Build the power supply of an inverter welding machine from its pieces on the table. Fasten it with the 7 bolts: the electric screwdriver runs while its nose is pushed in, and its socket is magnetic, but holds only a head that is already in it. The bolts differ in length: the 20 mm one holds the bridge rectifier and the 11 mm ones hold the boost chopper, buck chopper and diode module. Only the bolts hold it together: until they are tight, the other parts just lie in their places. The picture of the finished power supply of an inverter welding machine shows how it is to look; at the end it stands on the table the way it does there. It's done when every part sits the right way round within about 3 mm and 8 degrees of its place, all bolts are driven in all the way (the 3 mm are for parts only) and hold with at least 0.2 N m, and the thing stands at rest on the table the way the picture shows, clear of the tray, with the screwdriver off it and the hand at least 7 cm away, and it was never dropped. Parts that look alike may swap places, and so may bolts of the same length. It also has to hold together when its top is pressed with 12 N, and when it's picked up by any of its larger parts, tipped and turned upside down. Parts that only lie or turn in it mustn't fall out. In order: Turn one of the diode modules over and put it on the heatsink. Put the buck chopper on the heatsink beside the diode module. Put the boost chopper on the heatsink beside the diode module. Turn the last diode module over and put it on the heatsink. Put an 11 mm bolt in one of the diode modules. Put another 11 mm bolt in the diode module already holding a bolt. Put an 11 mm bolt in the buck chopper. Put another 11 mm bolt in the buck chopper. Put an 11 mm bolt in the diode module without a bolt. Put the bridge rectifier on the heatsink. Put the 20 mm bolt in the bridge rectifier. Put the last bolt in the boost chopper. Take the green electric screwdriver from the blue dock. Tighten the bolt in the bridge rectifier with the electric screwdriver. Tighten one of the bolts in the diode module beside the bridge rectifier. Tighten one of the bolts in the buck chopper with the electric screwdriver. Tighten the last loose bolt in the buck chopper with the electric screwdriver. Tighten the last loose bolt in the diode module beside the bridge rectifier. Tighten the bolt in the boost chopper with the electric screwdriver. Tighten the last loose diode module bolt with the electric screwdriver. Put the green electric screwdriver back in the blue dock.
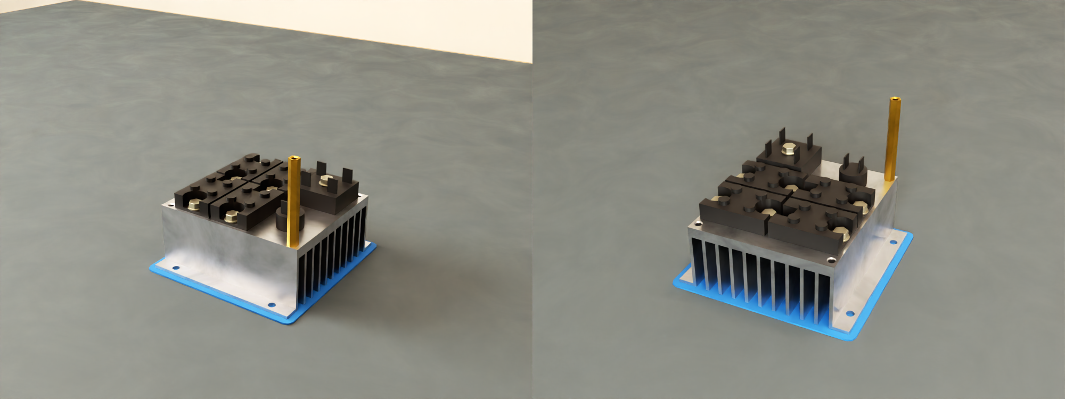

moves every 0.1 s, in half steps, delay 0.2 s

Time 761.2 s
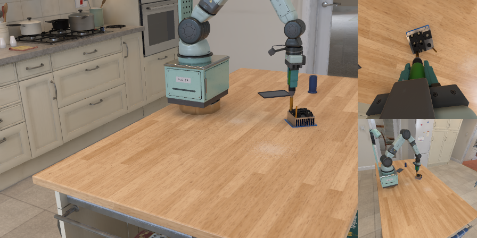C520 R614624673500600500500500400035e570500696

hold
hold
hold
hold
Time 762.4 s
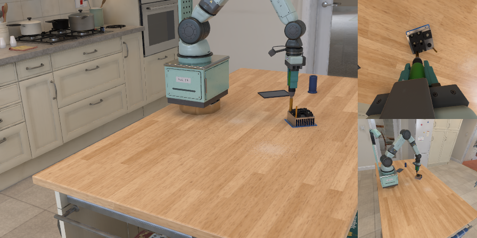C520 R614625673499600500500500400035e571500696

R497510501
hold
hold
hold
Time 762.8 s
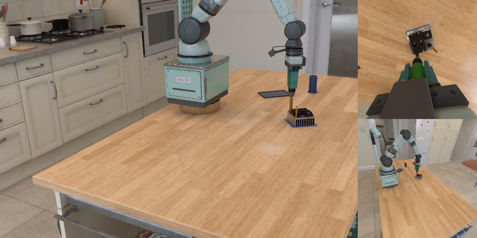C520 R614625673500600500500500400035e571500696

hold
hold
hold
hold
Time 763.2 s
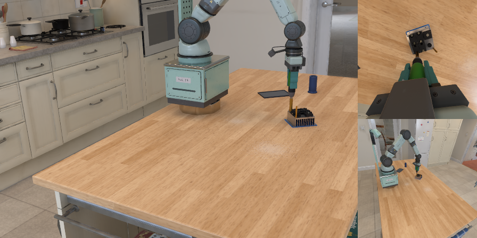C520 R614625673500600500500500400035e571501696

hold
R497510501
hold
hold
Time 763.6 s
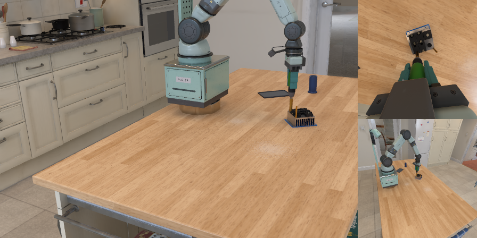C520 R614626673500600500500500400035e572501696

R500508500
hold
hold
hold
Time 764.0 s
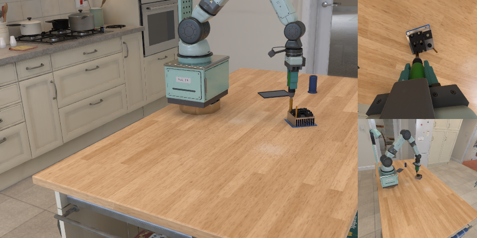C520 R614626673500600500500500400035e572501696

hold
hold
hold
hold
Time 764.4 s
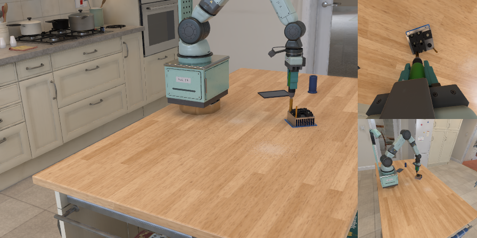C520 R614626673499600500500500400035e572501696

hold
hold
hold
R497504501
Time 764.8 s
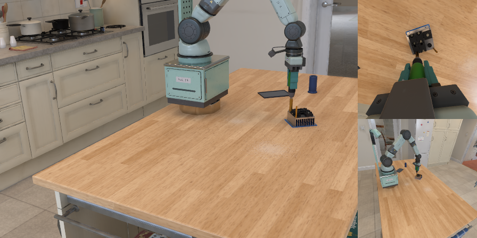C520 R614626673499600500500500400035e572501696

R497492501
R499472502
R499444502
R503416507500498500500
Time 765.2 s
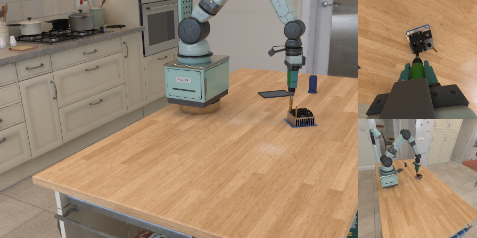C520 R613623674500600500500500400035e570499696

R509404516500494500500
R516402530500492500500
R524408546500490500500
R531422560500488500500
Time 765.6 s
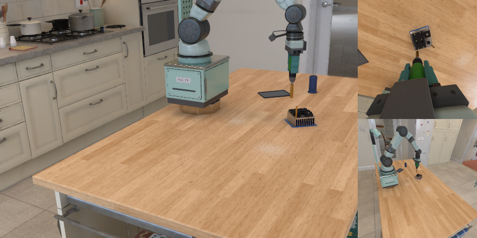C520 R615604677500600500503500400035e560491703

R540434576500486500500
R545446584500486500500
R544454591500488500500
R543464593500488500500
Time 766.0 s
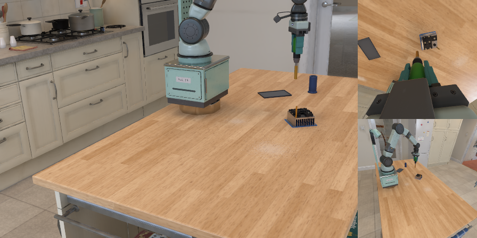C520 R622591690500600500512500401035e557488708

R547470598500486500500
R549480594500486500500
R552486598501486498500
R550492597500488500500
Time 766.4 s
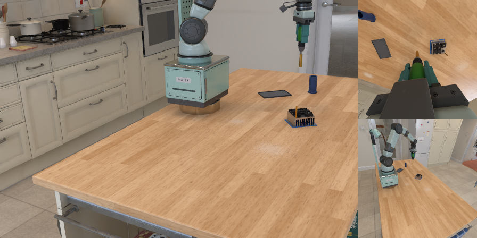C520 R633583712500600499522499403035e561489716

R549496599500488500500
R549502599500486500500
R548508593501486498500
R548514596501486498500
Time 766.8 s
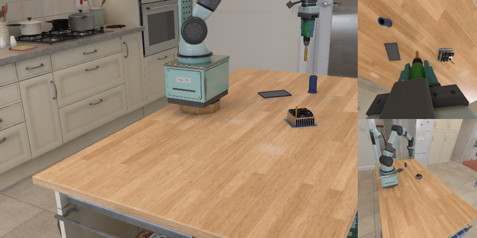C520 R644583733499600499532499405035e569494723

R547518595501488498500
R544522595500488500500
R542532594500486500500
R539542588500486500500
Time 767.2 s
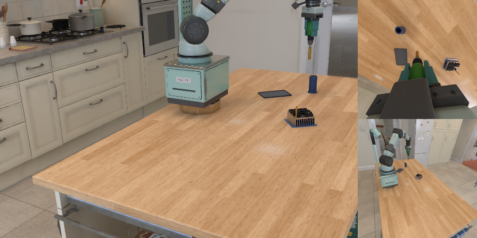C520 R655587753500600499541499409035e580504732

R540554583501486498500
R539564570501488498500
R534580557501488498500
R525592541500490500500
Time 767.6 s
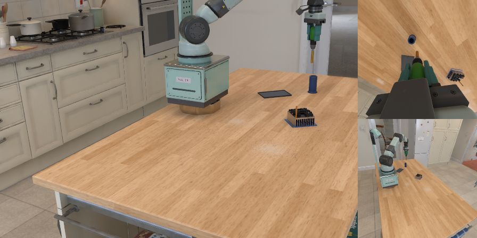C520 R663598770500600499550499413035e590519742

R515598525500492500500
R507596512
R503586502
R503574499
